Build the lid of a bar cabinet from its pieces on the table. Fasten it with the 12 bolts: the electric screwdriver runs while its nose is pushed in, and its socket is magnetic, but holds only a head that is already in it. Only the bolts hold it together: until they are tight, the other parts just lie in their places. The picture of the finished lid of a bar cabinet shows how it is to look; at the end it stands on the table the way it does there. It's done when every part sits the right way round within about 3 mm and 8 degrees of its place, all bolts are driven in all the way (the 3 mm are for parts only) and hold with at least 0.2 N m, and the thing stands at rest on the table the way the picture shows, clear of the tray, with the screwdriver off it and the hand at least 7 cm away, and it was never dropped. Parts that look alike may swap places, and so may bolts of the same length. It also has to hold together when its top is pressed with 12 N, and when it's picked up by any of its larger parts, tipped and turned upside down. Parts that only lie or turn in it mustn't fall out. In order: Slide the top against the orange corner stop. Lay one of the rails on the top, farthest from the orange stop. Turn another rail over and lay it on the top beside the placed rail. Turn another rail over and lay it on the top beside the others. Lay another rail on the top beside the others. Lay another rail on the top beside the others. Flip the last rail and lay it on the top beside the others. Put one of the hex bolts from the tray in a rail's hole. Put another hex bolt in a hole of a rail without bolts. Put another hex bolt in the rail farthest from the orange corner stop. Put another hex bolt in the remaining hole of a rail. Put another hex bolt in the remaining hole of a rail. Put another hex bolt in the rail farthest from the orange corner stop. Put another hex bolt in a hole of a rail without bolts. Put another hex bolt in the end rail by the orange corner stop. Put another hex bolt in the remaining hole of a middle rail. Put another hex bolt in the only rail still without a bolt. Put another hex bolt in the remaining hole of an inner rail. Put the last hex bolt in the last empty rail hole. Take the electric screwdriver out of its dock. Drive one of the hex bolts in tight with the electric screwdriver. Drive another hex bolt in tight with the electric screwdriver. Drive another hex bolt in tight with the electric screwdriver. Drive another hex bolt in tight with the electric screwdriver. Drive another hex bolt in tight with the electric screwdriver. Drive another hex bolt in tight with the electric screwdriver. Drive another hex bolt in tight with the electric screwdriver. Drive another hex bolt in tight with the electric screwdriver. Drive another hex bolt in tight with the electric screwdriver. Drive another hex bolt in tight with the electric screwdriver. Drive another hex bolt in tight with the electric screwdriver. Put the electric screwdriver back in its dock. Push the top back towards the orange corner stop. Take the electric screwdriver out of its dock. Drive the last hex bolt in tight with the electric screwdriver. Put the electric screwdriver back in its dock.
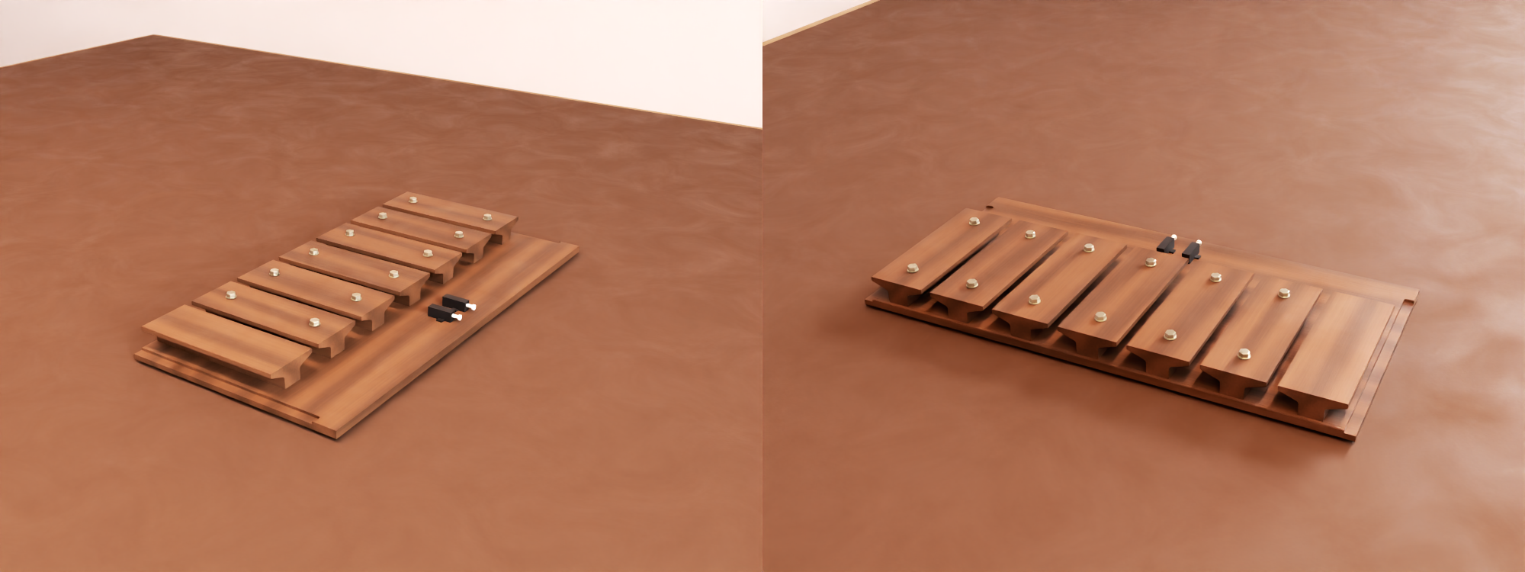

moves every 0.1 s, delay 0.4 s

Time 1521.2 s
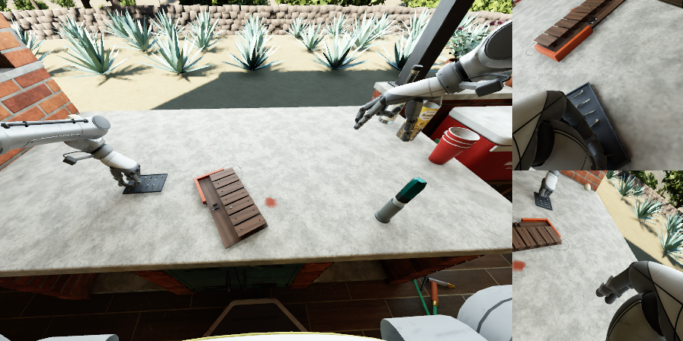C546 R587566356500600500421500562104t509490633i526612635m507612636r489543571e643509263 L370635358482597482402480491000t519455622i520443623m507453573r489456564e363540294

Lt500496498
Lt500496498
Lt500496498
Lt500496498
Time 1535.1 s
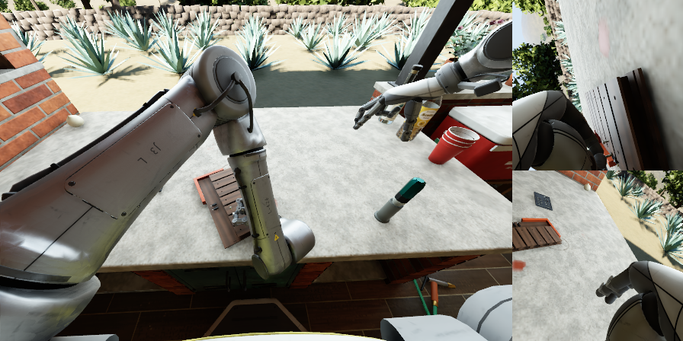C546 R587567356500600500421500562104t509490633i526612635m507612636r489543571e642509263 L480626322412547510488499401000t519455622i519443624m507453576r489456568e481527322

Lt499498499
Lt499498499
Lt499498499
Lt499498499
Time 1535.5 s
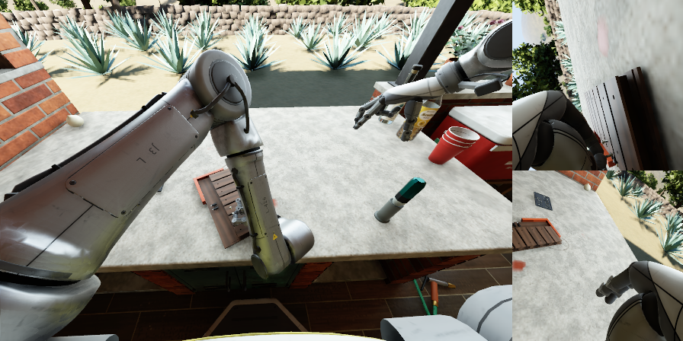C546 R587567356500600500421500561104t509490633i526612635m507612636r489543571e642509263 L480626322412547510488499401000t519455622i519443624m507453576r489456568e479528323

Lt499498499
Lt499498499
L499500499t499498499
Lt499498499
Lt499498499
Lt499498499
Lt499498499
Lt499498499
Lt499498499
Lt499498499
Lt499498499
Lt499498499
Lt499498499
Lt499498499
Lt499498499
Lt499498499
Lt499498499
Lt499498499
Lt499498499
Lt499498499
Lt499498499
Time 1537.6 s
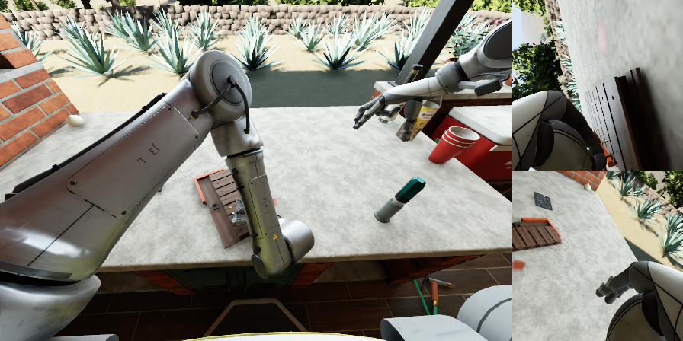C546 R587567356500600500421500562104t509490633i526612635m507612636r489543571e642509263 L480626322412547510488499401000t519455622i519443624m507453576r489456568e479528323

Lt499499499
Lt499499499
Lt499498500
Lt499498500
